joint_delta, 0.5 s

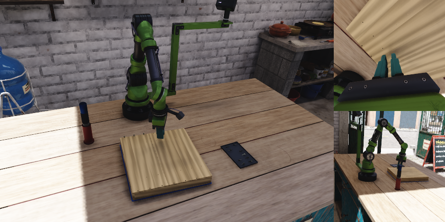R joints 3 15 1 121 -8 57 97, 324 7 87, -9 11 -99, 85 -50 -13, 14. Camera 1088 -319 751, -76 35 -55, 39 92 5

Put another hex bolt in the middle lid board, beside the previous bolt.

R552584629426705487308500
